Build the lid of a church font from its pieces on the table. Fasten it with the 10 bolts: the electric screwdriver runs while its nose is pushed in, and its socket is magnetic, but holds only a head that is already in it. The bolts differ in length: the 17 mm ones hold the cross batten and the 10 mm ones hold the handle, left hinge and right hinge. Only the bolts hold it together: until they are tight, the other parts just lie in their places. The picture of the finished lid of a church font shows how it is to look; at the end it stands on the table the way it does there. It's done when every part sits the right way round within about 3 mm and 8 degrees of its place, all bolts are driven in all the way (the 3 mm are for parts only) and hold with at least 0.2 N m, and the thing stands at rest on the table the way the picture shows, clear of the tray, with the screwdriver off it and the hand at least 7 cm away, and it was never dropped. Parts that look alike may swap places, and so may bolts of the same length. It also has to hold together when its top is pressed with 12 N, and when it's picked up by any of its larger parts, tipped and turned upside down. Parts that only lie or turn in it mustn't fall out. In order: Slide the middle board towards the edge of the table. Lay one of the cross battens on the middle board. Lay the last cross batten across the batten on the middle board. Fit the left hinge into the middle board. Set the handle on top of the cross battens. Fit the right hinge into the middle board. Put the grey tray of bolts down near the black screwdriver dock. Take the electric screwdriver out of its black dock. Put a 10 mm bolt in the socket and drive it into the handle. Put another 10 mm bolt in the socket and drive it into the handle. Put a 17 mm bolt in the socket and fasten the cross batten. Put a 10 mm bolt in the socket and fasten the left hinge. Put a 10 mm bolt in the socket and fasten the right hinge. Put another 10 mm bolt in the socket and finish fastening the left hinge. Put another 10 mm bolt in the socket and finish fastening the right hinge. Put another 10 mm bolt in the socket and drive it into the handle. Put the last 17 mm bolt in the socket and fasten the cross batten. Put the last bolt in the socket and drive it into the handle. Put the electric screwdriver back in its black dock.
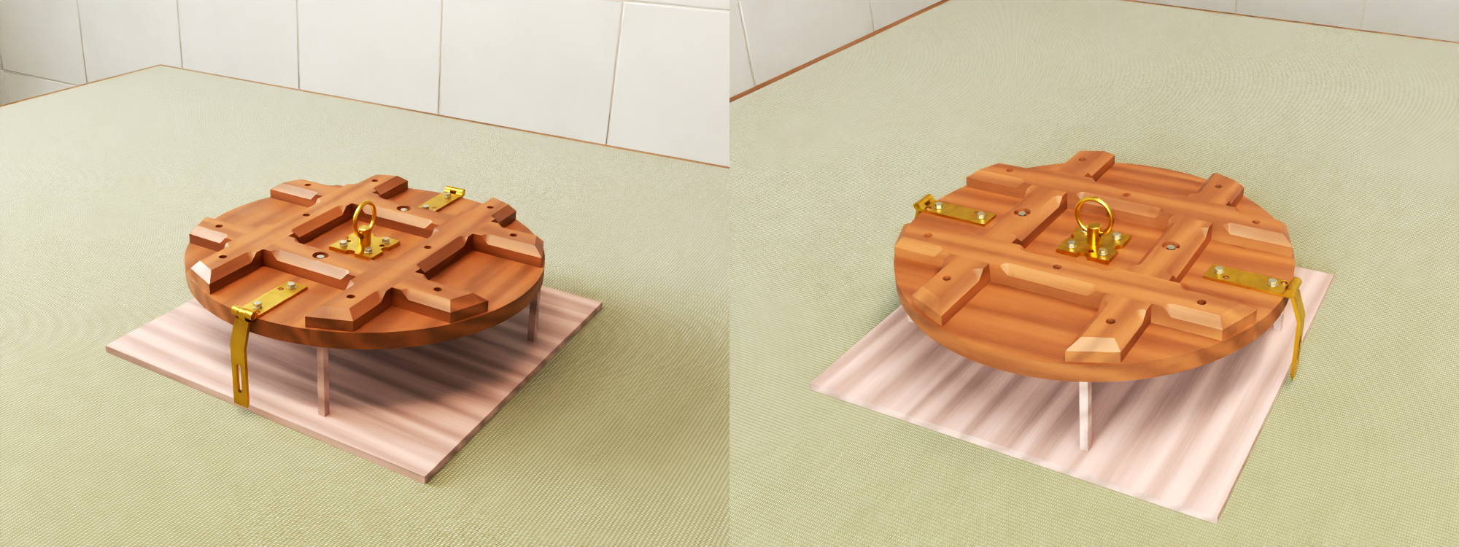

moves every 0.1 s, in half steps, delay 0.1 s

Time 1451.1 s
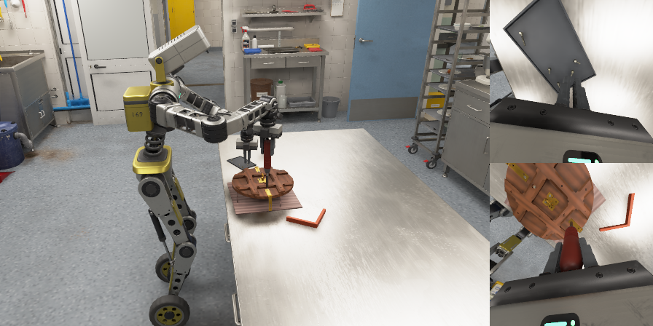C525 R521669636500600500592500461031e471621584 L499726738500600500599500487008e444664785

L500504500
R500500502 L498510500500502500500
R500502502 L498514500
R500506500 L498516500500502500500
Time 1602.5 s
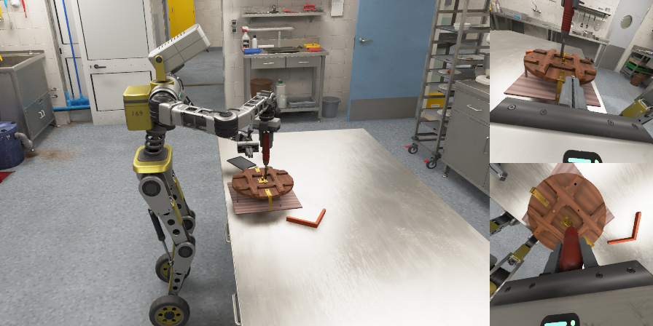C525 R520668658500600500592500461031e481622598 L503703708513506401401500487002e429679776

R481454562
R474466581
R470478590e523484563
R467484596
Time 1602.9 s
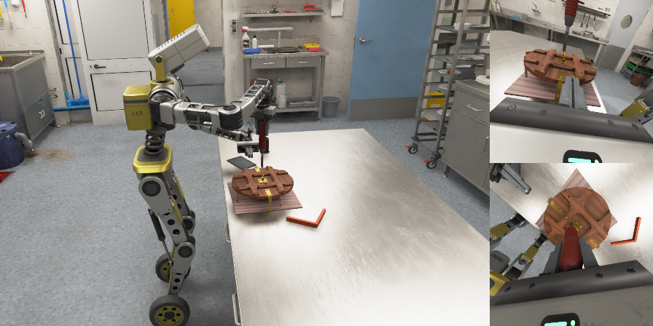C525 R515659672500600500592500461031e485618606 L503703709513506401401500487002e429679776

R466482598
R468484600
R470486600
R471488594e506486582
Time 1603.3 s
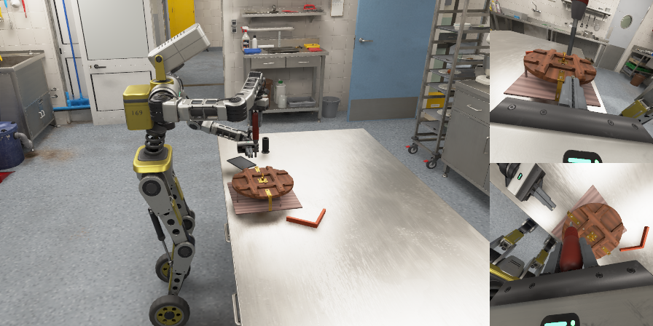C525 R508656696500600500592500461031e489615628 L503703708513506401401500487002e429678776

R473492583 Le500504500
R480500557e497494550
R488508532
R498502514
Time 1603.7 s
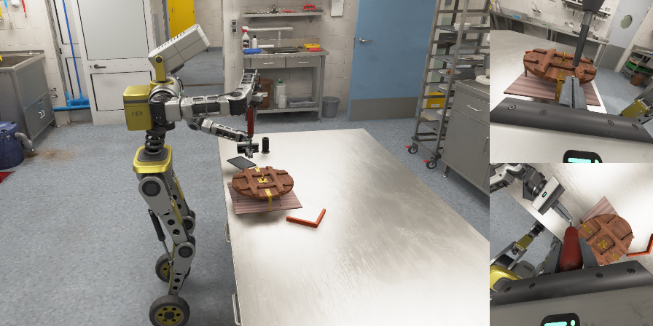C525 R504656709500600500592500461031e489614639 L503703709513506401401500487002e429679776

R498504502
hold
hold
R500498500
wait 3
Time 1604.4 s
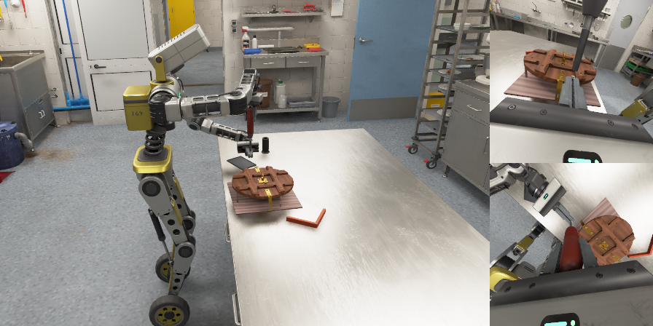C525 R503657710500600500592500461031e489614640 L503703708513506401401500487002e428679776

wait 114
R500500500
R500502500
R500506498
R500508498
R500508498
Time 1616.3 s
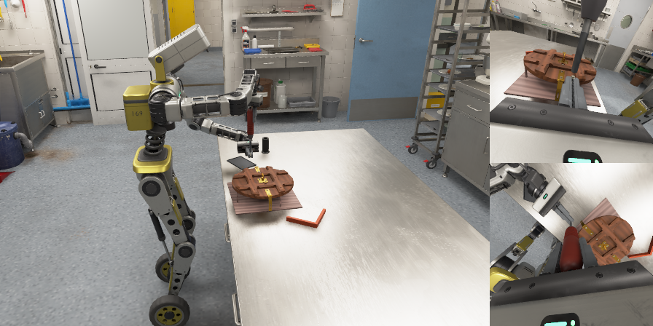C525 R503658709500600500592500461031e489614640 L503703709513506401401500487002e428679776

R498508500
R498508500
R500508498
R502508498
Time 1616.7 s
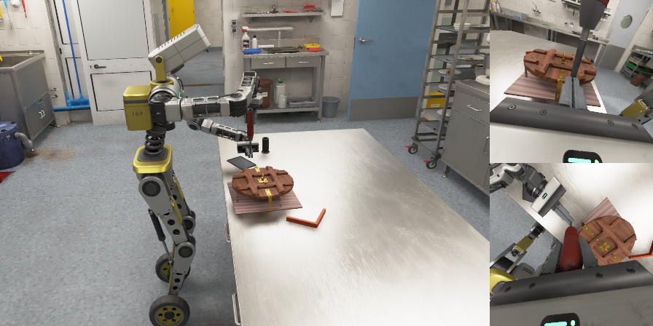C525 R503660709500600500592500461031e489616639 L503703709513506401401500487002e428679776

R500510500
R500510500
hold
hold
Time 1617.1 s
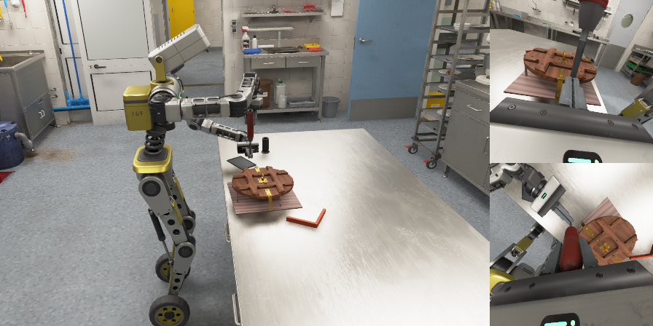C525 R503661709500600500592500461031e489616639 L503704709513506401401500487002e428679776

R500506498
hold
R500502500
R500500500
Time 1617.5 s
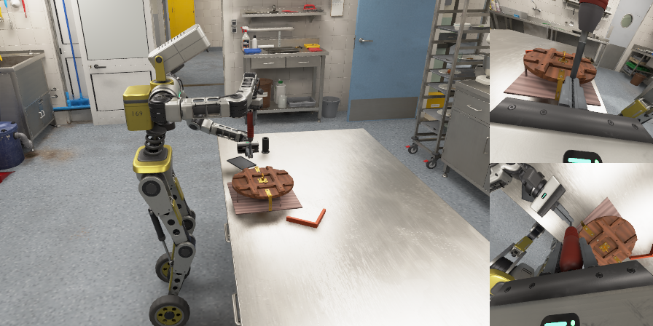C525 R503661709500600500592500461031e489616639 L503703708512506401401500487002e429679776

R500498500
R500498500
hold
hold
hold
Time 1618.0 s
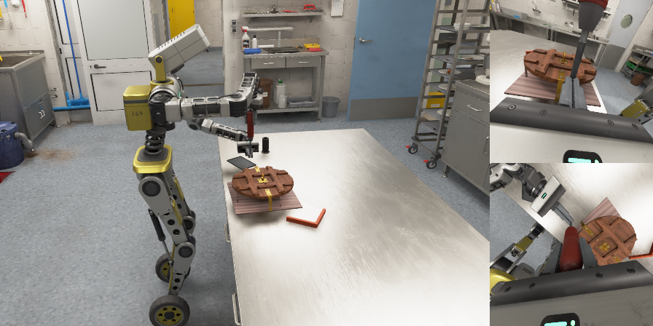C525 R503661709500600500592500461031e489616639 L503703708513506401401500487002e429679776

hold
hold
hold
L500498500498500500500
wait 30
L500498500500500500514
L500498500500500500512
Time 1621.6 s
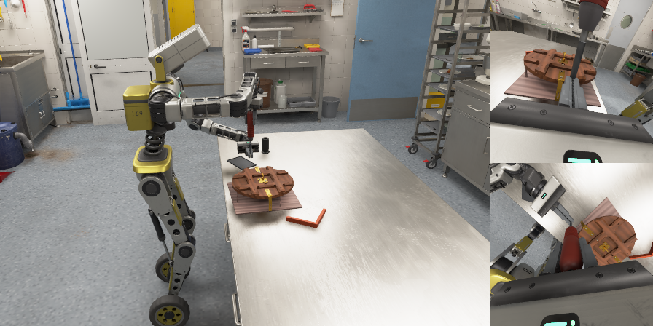C525 R503661709500600500592500461031e489616639 L503703708513505401401500487002e429679776

hold
hold
hold
L498502500
L497502506
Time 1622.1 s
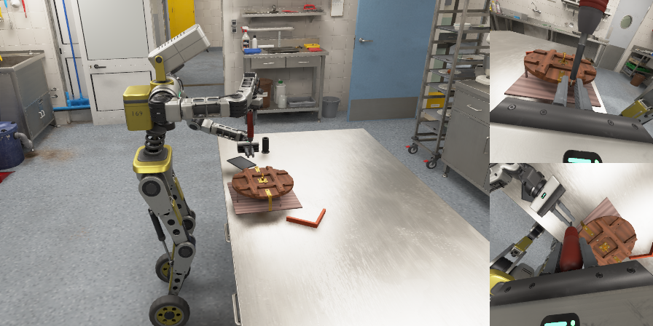C525 R503661709500600500592500461031e489616639 L503703709513505401401500487014e429679776

L497500518
R500494498 L496500532501500506500
R502486490 L495504542502498521500
R507478475 L495508542505494540500
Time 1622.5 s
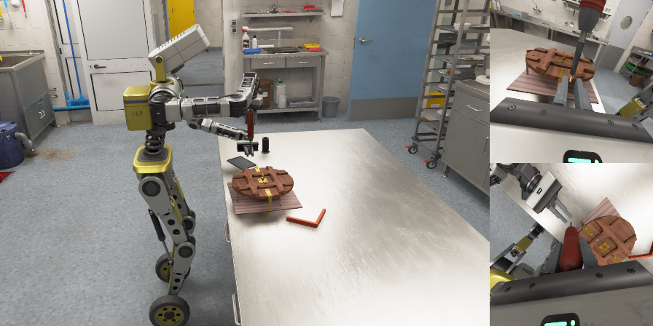C525 R504660708500600500592500461031e489616638 L503703715513507401401493487014e427678780

R513474449 L493514529508488558500
R519474426 L491518517509486573500
R522482408e496492420 L490518512510484579500
R523492403 L492518511512482579500e500470535
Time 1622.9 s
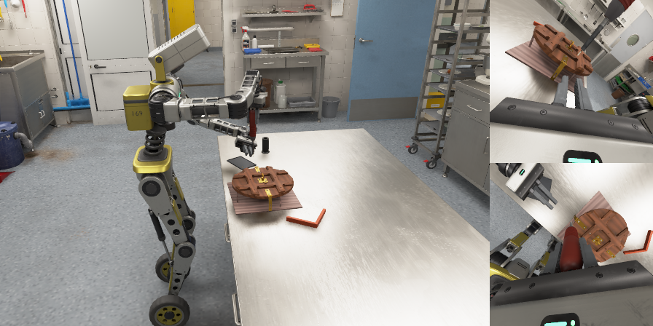C525 R507655694500600500592500461031e489614625 L501706719515521403418448476014e425672787

R523498403e484500416 L492518511510478579500
R523502403 L492518511508474579500e500480535
R523498403e475498421 L494514513511470575500
R522504400 L490520510511468577500e502476533
